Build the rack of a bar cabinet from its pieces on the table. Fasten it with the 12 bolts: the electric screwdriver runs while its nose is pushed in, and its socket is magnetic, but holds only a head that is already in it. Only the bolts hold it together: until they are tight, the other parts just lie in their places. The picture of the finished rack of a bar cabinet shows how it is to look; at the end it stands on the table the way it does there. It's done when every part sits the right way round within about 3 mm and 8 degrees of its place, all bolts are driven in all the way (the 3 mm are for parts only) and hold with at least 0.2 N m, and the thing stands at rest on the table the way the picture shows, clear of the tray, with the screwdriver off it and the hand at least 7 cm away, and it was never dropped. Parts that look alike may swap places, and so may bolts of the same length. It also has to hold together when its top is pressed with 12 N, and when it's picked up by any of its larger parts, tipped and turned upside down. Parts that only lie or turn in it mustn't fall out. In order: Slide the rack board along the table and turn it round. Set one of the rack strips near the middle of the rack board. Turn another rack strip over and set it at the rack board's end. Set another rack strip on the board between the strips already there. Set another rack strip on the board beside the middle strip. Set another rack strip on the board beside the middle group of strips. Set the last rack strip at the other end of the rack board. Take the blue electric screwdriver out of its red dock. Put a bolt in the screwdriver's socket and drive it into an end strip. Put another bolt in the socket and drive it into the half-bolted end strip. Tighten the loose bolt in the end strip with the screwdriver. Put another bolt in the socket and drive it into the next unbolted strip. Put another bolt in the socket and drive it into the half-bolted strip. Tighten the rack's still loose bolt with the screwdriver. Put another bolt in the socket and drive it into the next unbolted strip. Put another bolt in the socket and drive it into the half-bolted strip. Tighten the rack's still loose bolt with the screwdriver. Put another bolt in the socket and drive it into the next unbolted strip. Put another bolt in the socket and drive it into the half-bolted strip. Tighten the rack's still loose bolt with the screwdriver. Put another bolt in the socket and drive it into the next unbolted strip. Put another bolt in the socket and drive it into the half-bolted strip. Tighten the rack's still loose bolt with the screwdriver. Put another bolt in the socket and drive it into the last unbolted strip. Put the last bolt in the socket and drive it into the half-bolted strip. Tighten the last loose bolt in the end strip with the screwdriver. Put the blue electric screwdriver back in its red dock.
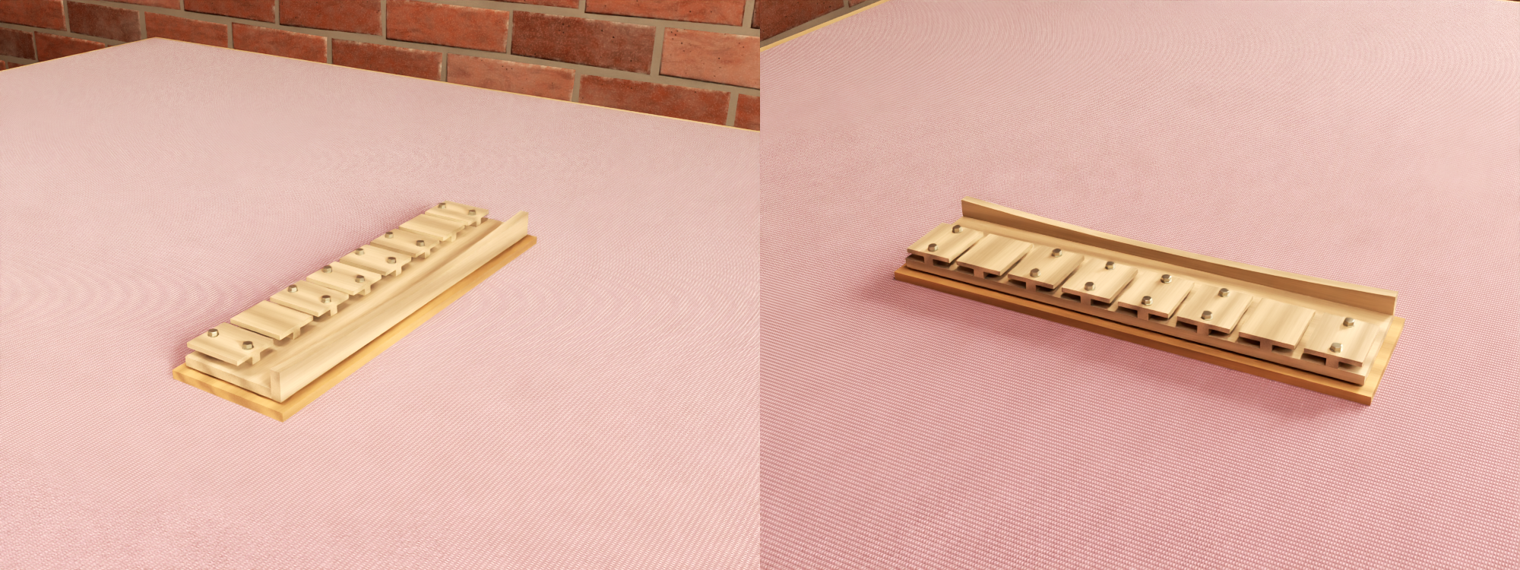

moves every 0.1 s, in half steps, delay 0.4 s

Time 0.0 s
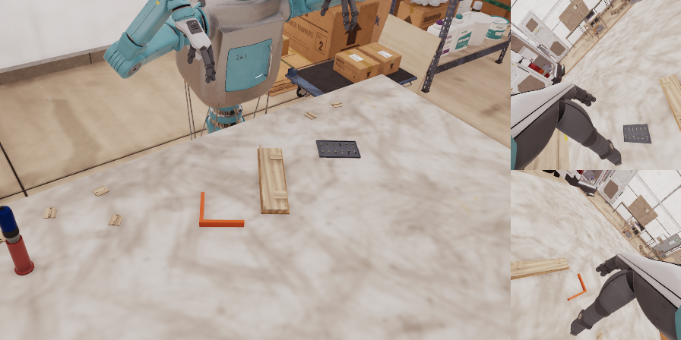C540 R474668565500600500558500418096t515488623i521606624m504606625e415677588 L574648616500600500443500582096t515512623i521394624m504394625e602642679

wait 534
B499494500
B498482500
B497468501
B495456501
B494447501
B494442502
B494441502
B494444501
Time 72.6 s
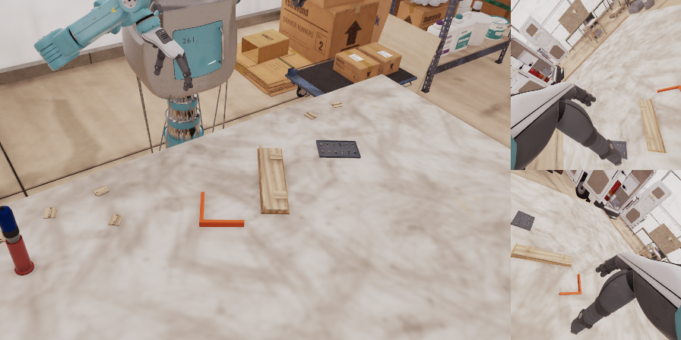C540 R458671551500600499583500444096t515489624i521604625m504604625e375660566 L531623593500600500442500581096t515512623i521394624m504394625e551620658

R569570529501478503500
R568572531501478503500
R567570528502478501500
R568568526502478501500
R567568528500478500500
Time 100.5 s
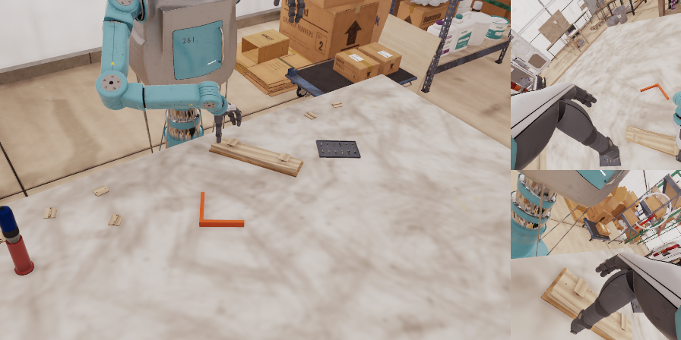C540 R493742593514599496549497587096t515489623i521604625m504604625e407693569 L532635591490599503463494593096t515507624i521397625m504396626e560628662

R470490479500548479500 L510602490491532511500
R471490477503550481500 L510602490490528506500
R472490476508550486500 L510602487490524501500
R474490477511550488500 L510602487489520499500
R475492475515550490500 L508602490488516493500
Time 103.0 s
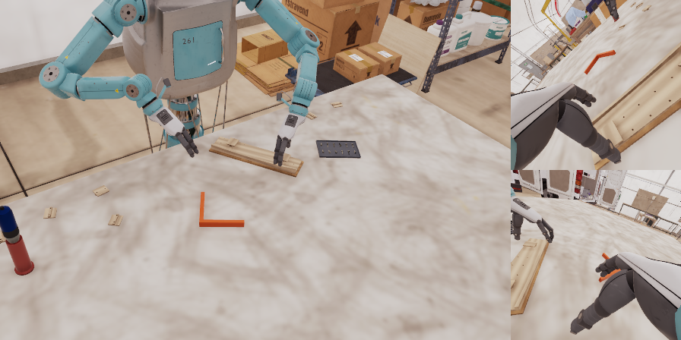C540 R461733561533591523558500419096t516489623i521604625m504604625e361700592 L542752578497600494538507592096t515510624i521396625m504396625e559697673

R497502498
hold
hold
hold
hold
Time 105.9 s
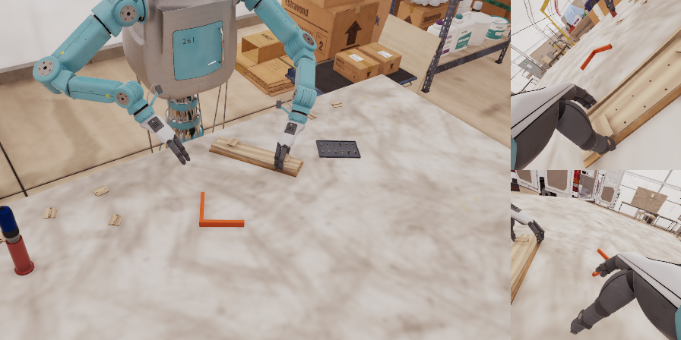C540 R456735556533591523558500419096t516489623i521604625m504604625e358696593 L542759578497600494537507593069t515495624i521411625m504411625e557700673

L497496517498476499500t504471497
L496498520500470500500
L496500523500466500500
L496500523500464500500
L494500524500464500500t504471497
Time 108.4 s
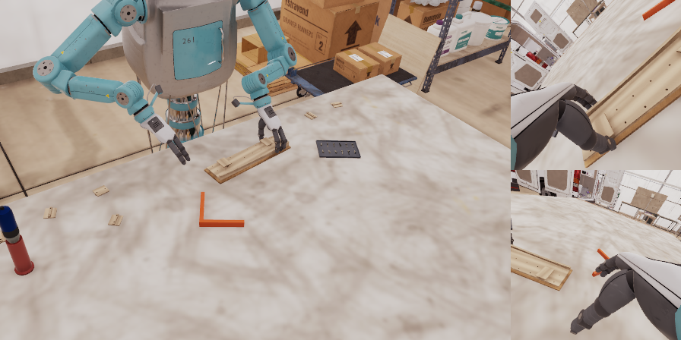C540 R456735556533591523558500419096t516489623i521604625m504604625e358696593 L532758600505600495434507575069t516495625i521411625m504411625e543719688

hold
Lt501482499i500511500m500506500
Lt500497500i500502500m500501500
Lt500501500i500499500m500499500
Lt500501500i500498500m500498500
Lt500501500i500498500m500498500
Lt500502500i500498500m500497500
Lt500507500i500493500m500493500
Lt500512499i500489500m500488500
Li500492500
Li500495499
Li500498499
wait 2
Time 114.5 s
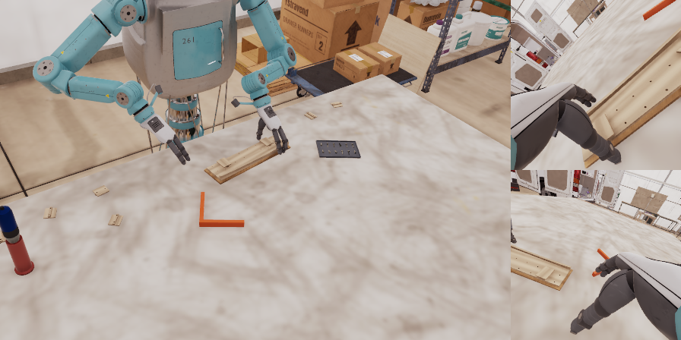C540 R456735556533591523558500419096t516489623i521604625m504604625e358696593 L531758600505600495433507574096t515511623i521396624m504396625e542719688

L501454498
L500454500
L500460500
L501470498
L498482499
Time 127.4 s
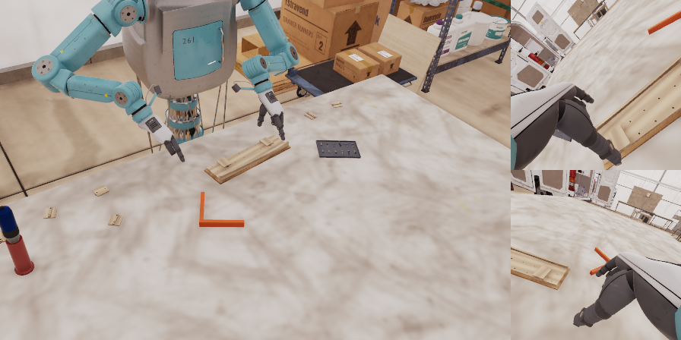C540 R453736556535591521554499416053t515500625i515593626m506544574e356696594 L531743599505600495434507574072t515512623i515394624m506456574e544717684

R417522481497568496500t500503493i500499497
R419522480498572499500t499502499i500498500
R426520482500572500500t500506499i501494499m500500497
R430518482500572500500t500508499i501492498
R433516481502572501500i501495498m500500497e564556538
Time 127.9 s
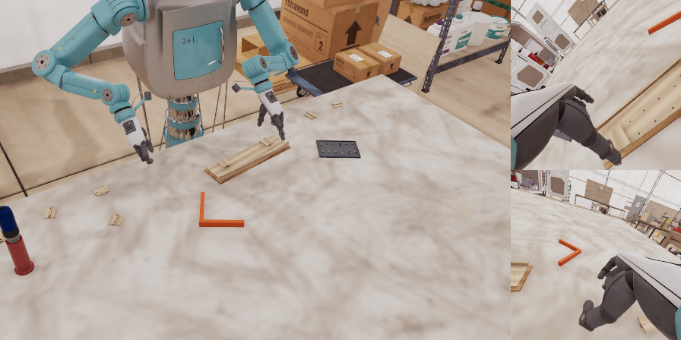C540 R435741551544590499511493401032t516514610i516579609m506544574e349701613 L531743599505600495434507574072t515512623i515394624m506456574e544717684

R438518484503566504500t500497498i499504499m500500502
R442522484504558505500t500494499m500500503
R447524484503544504500e533520502
R448526483503528504500i500502500
R451526485502514501500 L500500500
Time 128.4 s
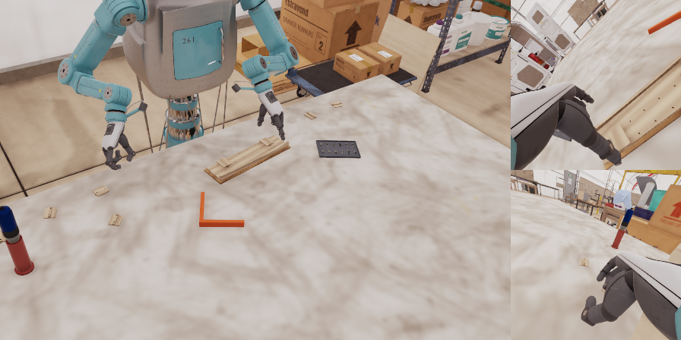C540 R415746545535590473449494414021t516522608i517571607m506544571e360717632 L531743599505600495433507574072t515512623i515394624m506456574e544717684

R459524487
R468520491
R476514494
R486508497
R496502500
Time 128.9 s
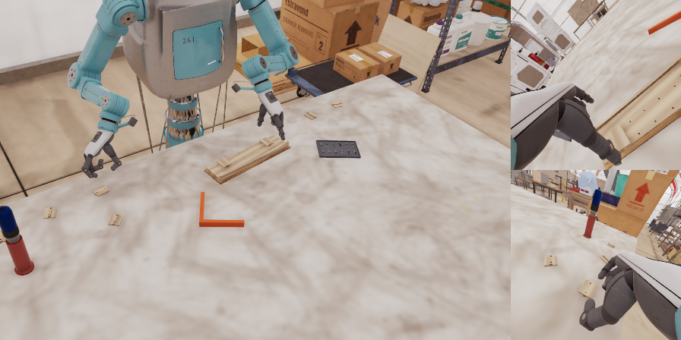C540 R401752540524591467427494432030t516516607i516578607m506544574e367721633 L531743599505600495434507574072t515512623i515394624m506456574e544717684

hold
hold
hold
hold
hold
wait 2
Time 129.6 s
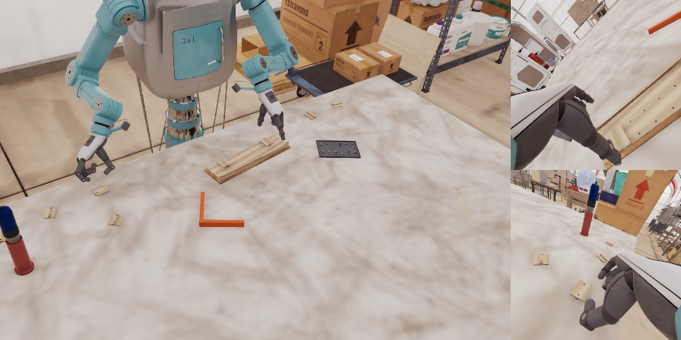C540 R396755539524591467427494432030t516516607i516578607m506544574e365720635 L531743599505600495434507574072t515512623i515394624m506456574e544717684

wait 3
R501502498
R503506495
R504510489
R509518480
R514524476
R513528477
R510526483e511506483
R505522491
R500516496499502502500
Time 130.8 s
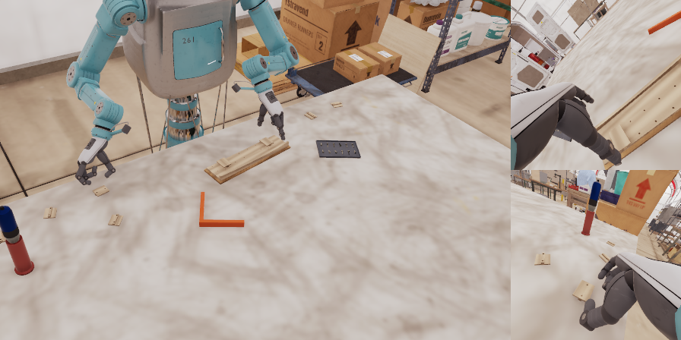C540 R397757537524591467427494432030t516516607i516578607m506544574e366721633 L531743599505600495434507574072t515512623i515394624m506456574e544717684

R500512500
R500506500500500500500
hold
hold
hold
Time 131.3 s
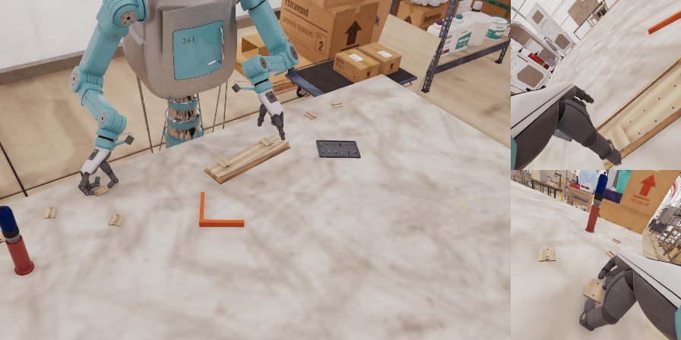C540 R399763533523591466427494432030t516516607i516578607m506544574e370722630 L531743599505600495434507574072t515512623i515394624m506456574e544717684

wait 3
Rt500504500i500496501
Rt500505500
Ri500495500
Rt501505500i501495500
hold
Rt500499500i500499500
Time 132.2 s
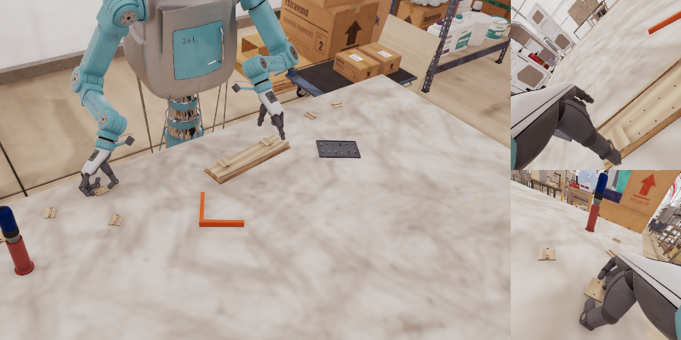C540 R400764533524591467427494432028t516517607i516576608m506544574e370723630 L532743599505600495433507574072t515512623i515394624m506456574e544717684

Rt499501499i500498499m500500499
Rt499503499i500496498m500500497
hold
Rt500505499i501494499m500500497
Rm500500497
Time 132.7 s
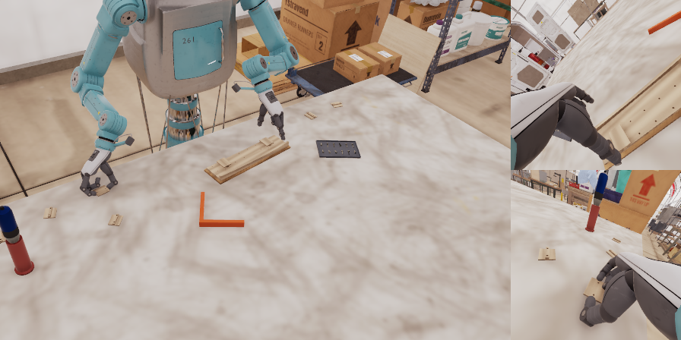C540 R399764533523591466427494432023t517520607i517572608m506544574e370723630 L531743599505600495434507574072t515512623i515394624m506456574e544717684

Rm500500497
Rm500500497
Rm500500497
Rm500500497
Rm500500497
Rm500500497
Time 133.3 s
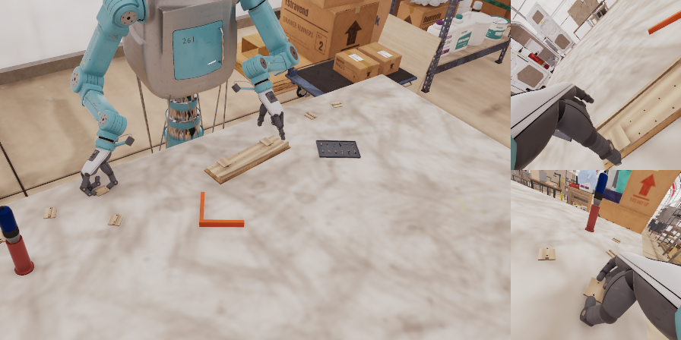C540 R399764533523591466427494432022t517521607i517571608m506544569e370723630 L531743599505600495434507574072t515512623i515394624m506456574e544717684

Rm500501498
Rm500501498
hold
hold
hold
hold
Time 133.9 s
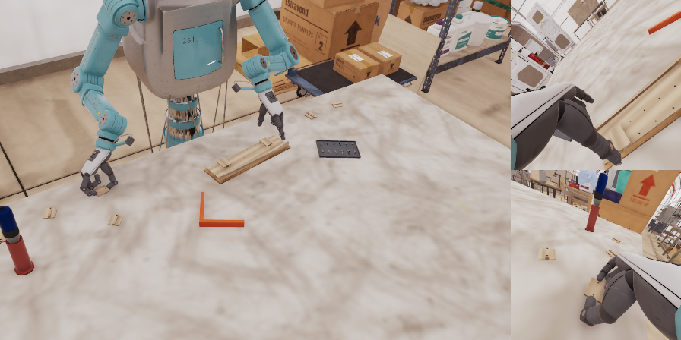C540 R399764533523591466427494432022t517521607i517571608m506545563e370723630 L532743599505600495434507574072t515512623i515394624m506456574e544717684

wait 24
R500500500 L502500501
R500494500 L504498505501500503500
R500486500t500505498 L508496507503500506500
R500476500 L512492511504500509500
R507470504501498498500 L516490513505500512500
R518468508503494499500 L519490515504500514500
R535472515505488498500e491494491 L522488519503502515500e524488518
R554478523506482497500 L523490520503502515500
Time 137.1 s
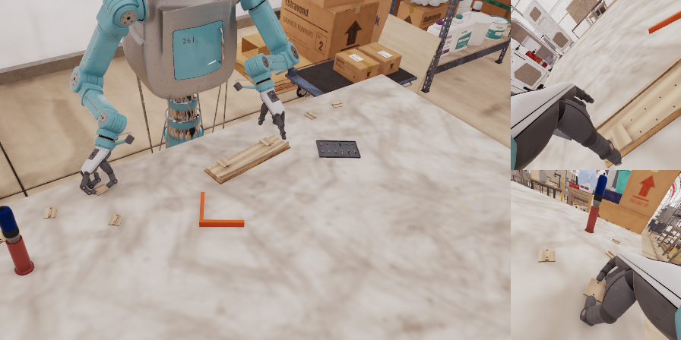C540 R399762533523591466427494432022t517521607i517571608m506545563e369722630 L532743600502600496433504574072t515512623i515394624m506456574e545716684

R568484531506476497500 L522490519503500515500
R577490538507472495500 L521492521501500514500
R584494542508470493500e502500492 L521490521499502513500
R585494540508468493500 L521490521499502513500
R588494540507468495500 L521490521498502512500
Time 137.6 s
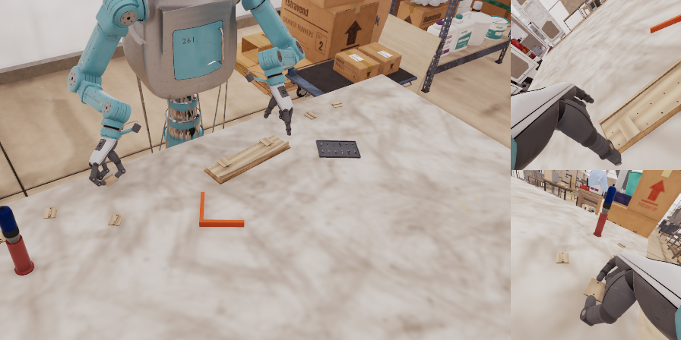C540 R408755537528592472434498425022t517521607i517572608m506545563e368722628 L537740605489599499434493575072t515512623i515394624m506456574e550714689

R591494541506466497500 L522492522496502511500
R590492543505466496500e517506482 L521492523494502510500
R589492542503466495500 L521490523492502510500
R588492540503466495500 L521490523491502509500
R589492542503466495500 L522492522491502509500
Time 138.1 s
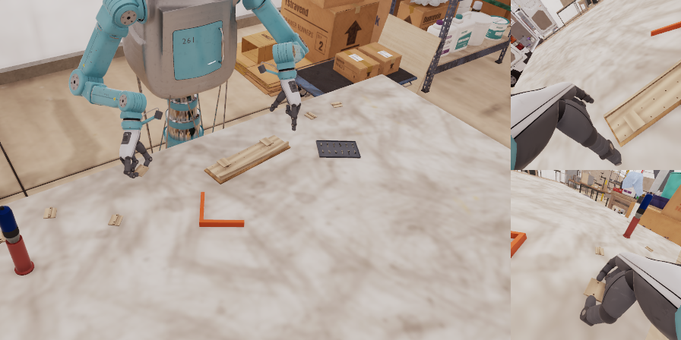C540 R431753549538592488458506410022t517521607i517572608m506545563e370722626 L542737611477597498437486576072t515512623i515394624m506456574e554712696

R589492542502464497500 L522494522492502507500
R589492545500464496500e531508476 L521496523491502504500
R589494545497464496500 L521496523489502503500
R587494541497464496500 L520494522487502502500
R587494541496464495500 L520496522487502502500
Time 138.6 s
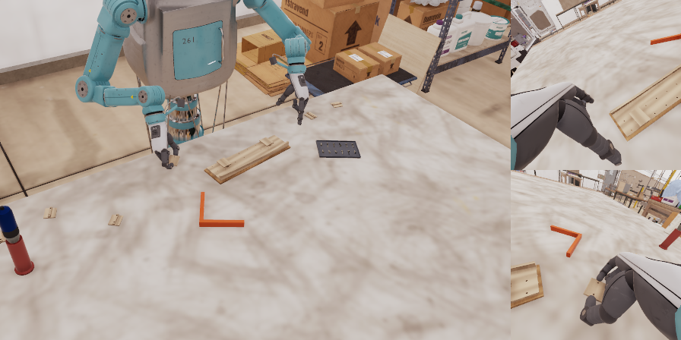C540 R455751561542591503488509401022t517521607i517572608m506545563e376725622 L548735616469595492439487578072t515512623i515394624m506456574e557710708

R589494542495464497500 L520496522488502500500
R589494542495464497500i501493497 L520496522489502499500
R589492538493464496500e550500471 L518498521489502499500
R589492538492464498500 L517502519
R590490543492464498500 L515502515496500500500
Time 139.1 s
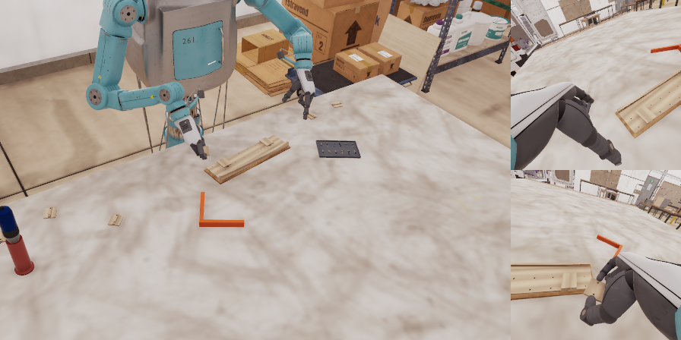C540 R479749573542590515521506402022t517521607i517572608m506545563e387727616 L553734622466593483441494581072t515512623i515394624m506456574e558707720

R587494541492466498500 L515504515
R578502536490468497500 L514506517
R560514528492474498500 L514506517
R541526521495482497500t499504499 L513506514
R523534513498490499500 L511506513
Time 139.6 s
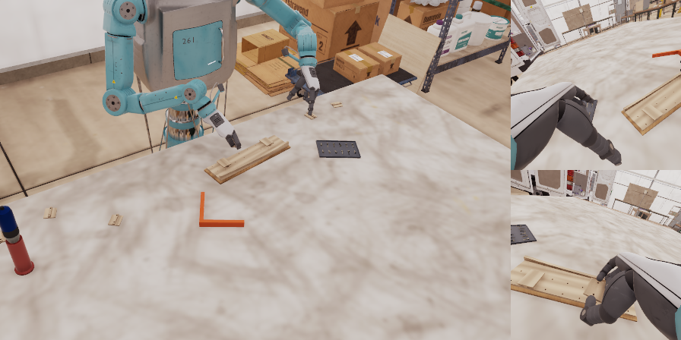C540 R503747585537591521552499415022t517521607i517571608m506545563e402728610 L558733627467591476442500581072t515512623i515394624m506456574e558703730

R509536505 L511506513
R501534503 L509506509
R499526502 L506504506
R500514500 L503502504
R498506499498500499500
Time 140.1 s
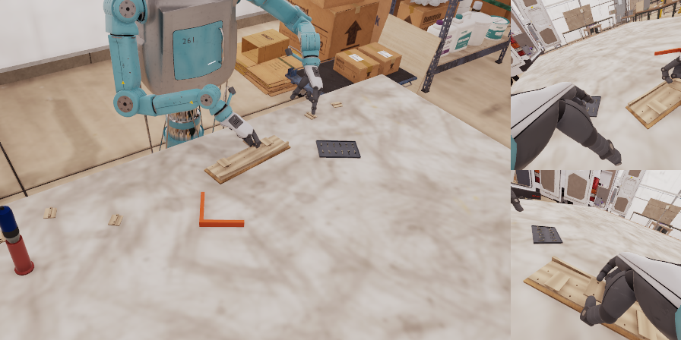C540 R515753590534591523566494425022t517521607i517571608m506545563e411727608 L561735631467591476442500581072t515512623i515394624m506456574e558700734

hold
R500500500
hold
hold
hold
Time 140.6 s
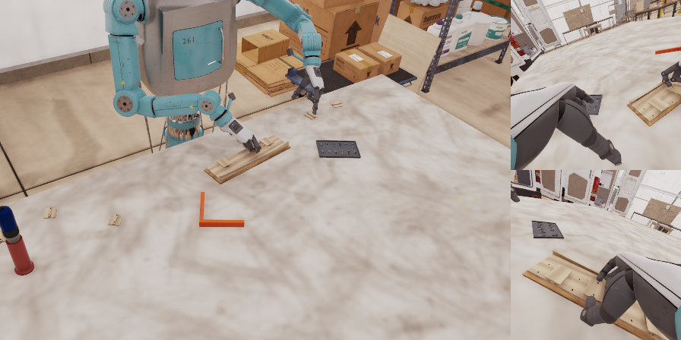C540 R515758591534591523566494425022t517521607i517571608m506545563e410728610 L562736632467591476442500581072t515512623i515394624m506456574e558699736

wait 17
Ri501494498
Rt500505499
hold
hold
hold
hold
hold
hold
hold
hold
hold
hold
hold
hold
Rt501505498
hold
hold
hold
hold
hold
hold
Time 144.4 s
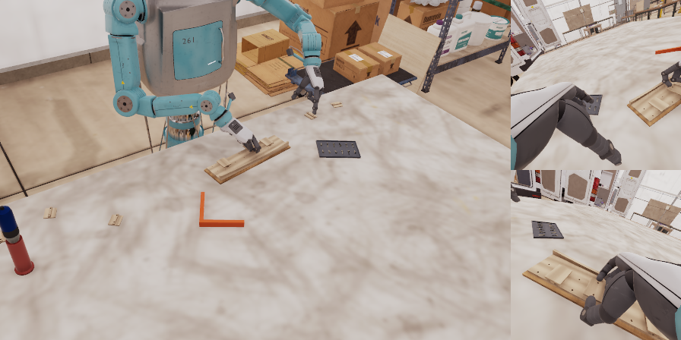C540 R515758591534591522566493425022t517521607i517571608m506545563e410728610 L562736632467591476442500581072t515512623i515394624m506456574e558699736

hold
hold
Rt499505499
hold
hold
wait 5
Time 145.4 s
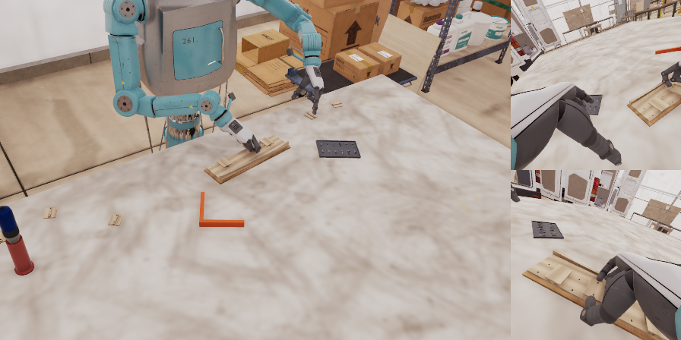C540 R515758591534591522566493425022t517521607i517571608m506545563e410728610 L562736632467591476442500581072t515512623i515394624m506456574e558699736

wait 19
Rt501505498
hold
hold
hold
Rt499505499
hold
hold
hold
hold
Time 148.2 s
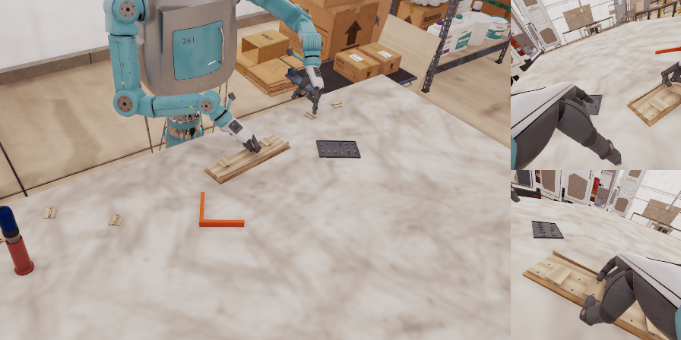C540 R515758591534591522566493425022t518521607i517571608m506545563e410728610 L562736632467591476442500581072t515512623i515394624m506456574e558699736

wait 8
R500500500501500498500
R500502500502500497500
R498506499502502497500
R498510499501502494500
R500510500
R500510500500500496500
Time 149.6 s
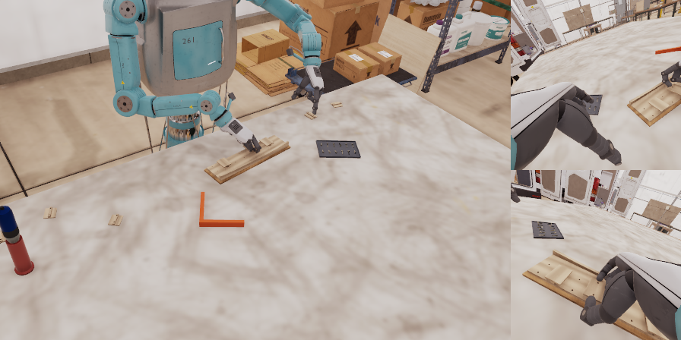C540 R515758591535591523566493425022t517521607i517571608m506545563e410728610 L562736632467591476442500581072t515512623i515394624m506456574e558699736

R500506500
R500504500
R500502500
hold
hold
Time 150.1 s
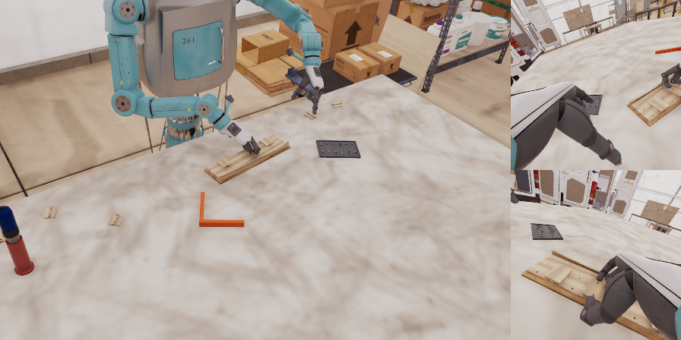C540 R515760591539589523565491425022t517521607i517571608m506545563e408728611 L562736632467591476442500581072t515512623i515394624m506456574e558699736

hold
hold
Rt500505498
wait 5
Rt500502499i500497499
Rt500499500i500500501
Ri500501500
Rt500498500i500502500
Rt499497500i500503500
Rt499496500i499504500
Ri499505499m500499505
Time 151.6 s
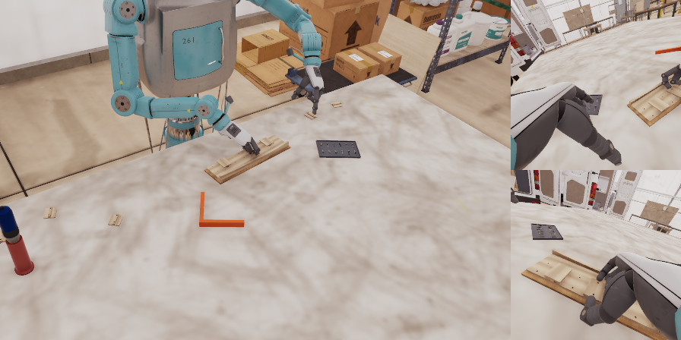C540 R515760591539589523565491425023t517521607i517572608m506545563e408728611 L562736632467591476442500581072t515512623i515394624m506456574e558699736

Rm500498507
Rm500499508
Rm500500506
Rm500500505
Rm500500503
hold
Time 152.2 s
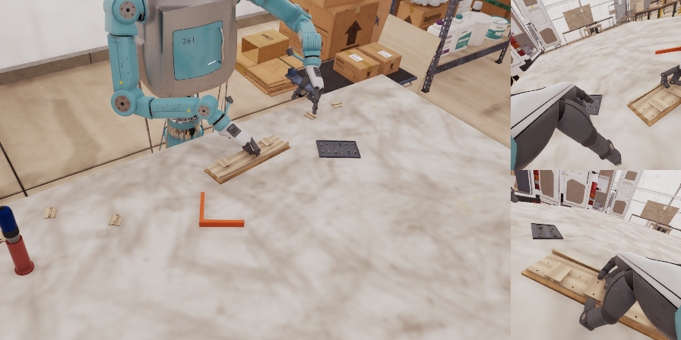C540 R515760591539589523565491425030t516516607i516578607m506544567e408728611 L562736632467591476442500581072t515512623i515394624m506456574e558699736

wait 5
R500498500
R498492499
R495486497
R491482495
R484478491
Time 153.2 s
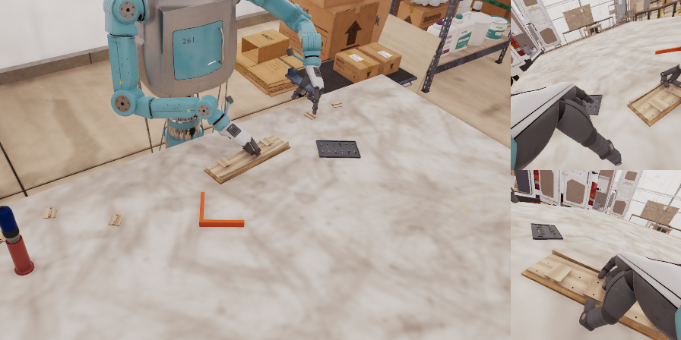C540 R515760591539589523565491425030t516516607i516578607m506543574e408728611 L562736632467591476442500581072t515512623i515394624m506456574e558699736

R478476490e480494482
R475474491
R480478491
R485484494 L502500501
R490490494
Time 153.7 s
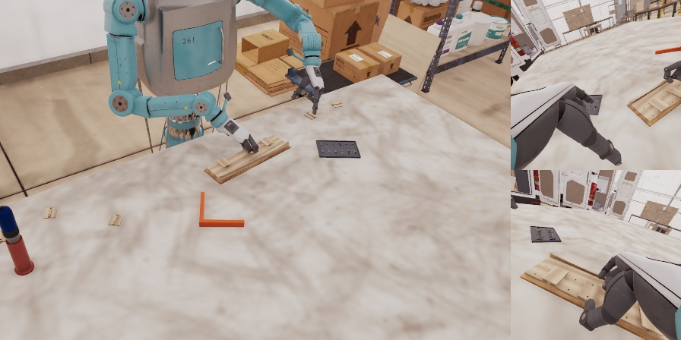C540 R512756589539589523565491425030t516516607i516578607m506543574e407728610 L562736632467591476442500581072t515512623i515394624m506456574e558699736

hold
hold
hold
hold
hold
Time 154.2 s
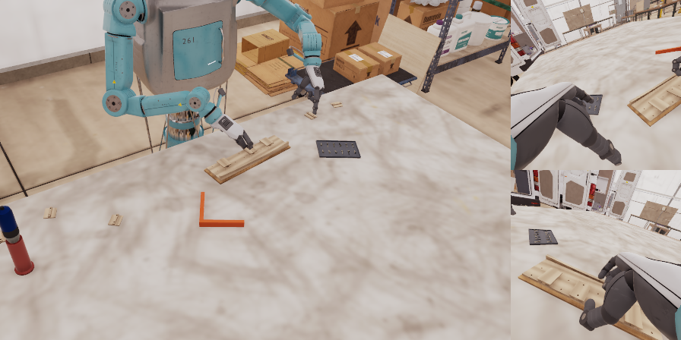C540 R508751587539589523565491425030t516516607i516578607m506543574e402727607 L562736632467591476442500581072t515512623i515394624m506456574e558699736

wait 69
Lt500498501i500508502
L506502506503502499500t500493501i500514502
L515504515504504500500t500488501i500517497
L526506528508506502500t500487501i500513493
L537510541511508501500i500511486
L549516552512512502500t500495499i501511486
L557520559511514504500t500499497i501510490
L562522562509514505500t500495493i501510495
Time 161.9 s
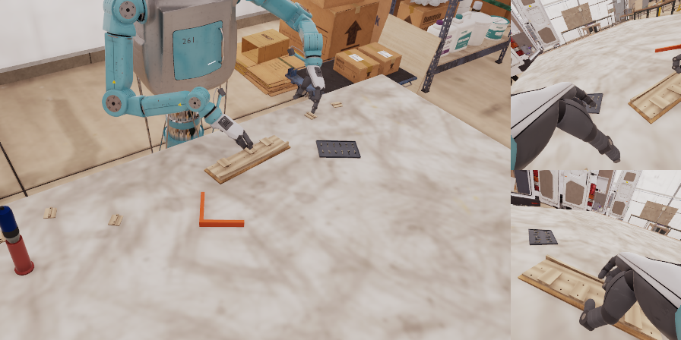C540 R508751587539589523565491425030t516516607i516578607m506543574e402727607 L563736634467592478443499582059t515507624i515409625m506456574e559697737

L562522562504512505500t500490486i501509499
L561520563499512502500t500489484i501511500
L561518563495512502500t501490487i501505500
L560520565493510501500t501491494i501505500
L559522567489508499500t501491498
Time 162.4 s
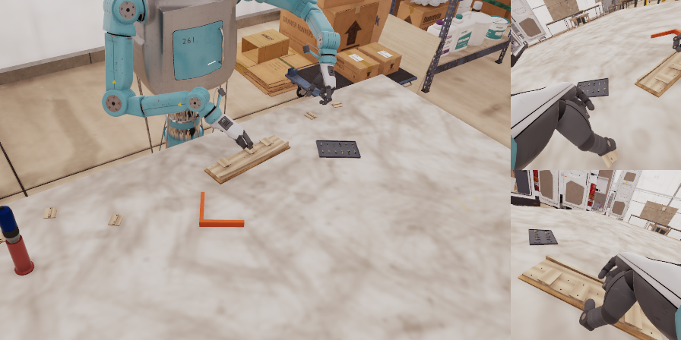C540 R508751587539589523565491425030t516516607i516578607m506543574e402727607 L576740648462592491452489587038t516495623i516427608m506456574e563685743

L555524562489506496500t501489500
L550526558491506495500t501490500
L547526551493504496500t500499499i500504499m500500499
L543526547t500496497i501508496m500500497
L536526538t501492495i502512493
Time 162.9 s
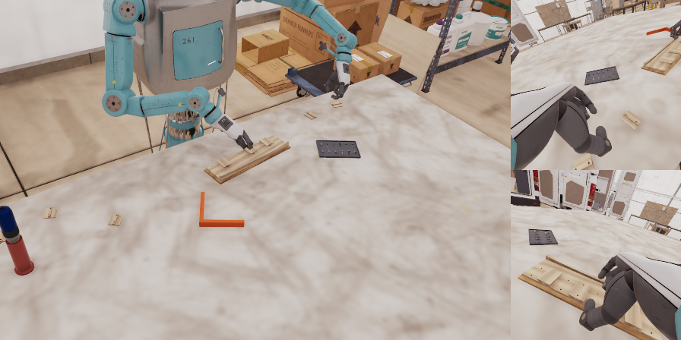C540 R508751587539589523565491425030t516516607i516578607m506543574e402727607 L592746665460591489460494592017t517478607i518437608m506456574e560684747

L531522531i502508495m500500497
L524516523t500502502i498493503m500500502
L516510516t500504504i498490506
L507506508
hold
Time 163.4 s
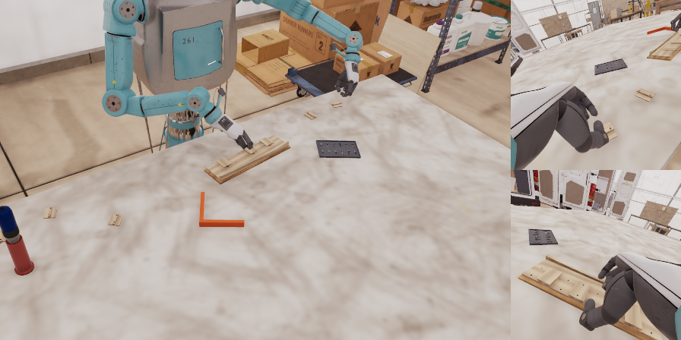C540 R508751587539589523565491425030t516516607i516578607m506543574e402727607 L604752678462591485463500593002t517468604i519445604m506456572e558690746

Lm500500501
hold
hold
hold
hold
hold
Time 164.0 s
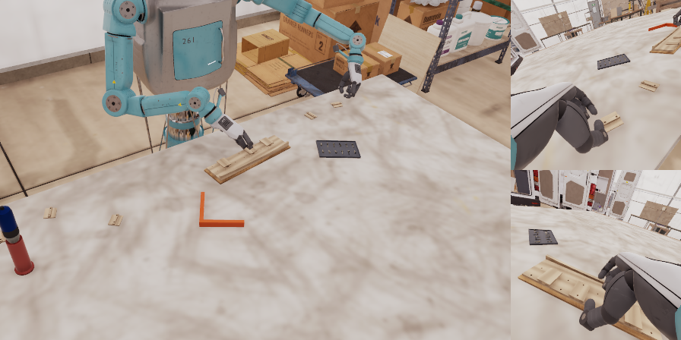C540 R508751587539589523565491425030t516516607i516578607m506543574e402727607 L608755682462591485463500593006t518468607i518438608m506456574e559692743

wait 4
L498502499
L495506497
L489512491
L482518488
L477524487
L479528488
L483526490
L490520492498502499500
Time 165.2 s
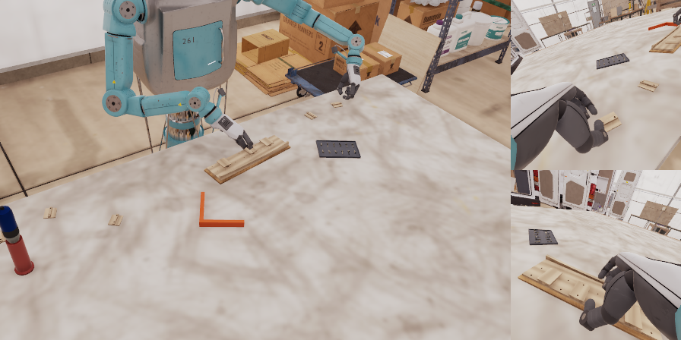C540 R508751587539589523565491425030t516516607i516578607m506543574e402727607 L606757681462591485463500593006t518468607i518438608m506456574e558692743

L497516498
L500510500500500500500
L500506500
L500502500
hold
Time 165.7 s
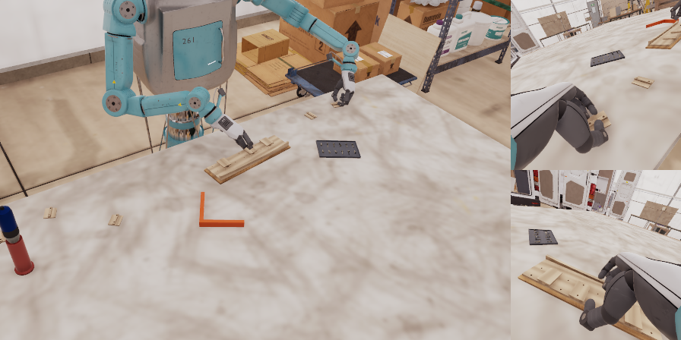C540 R508751587539589523565491425030t516516607i516578607m506543574e402727607 L602763678462591485464500593006t518468607i518438608m506456574e556696743

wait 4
Lt500496500i501504500
Lt500495500i501505500
Li501505500
Li500505500
Li500505500
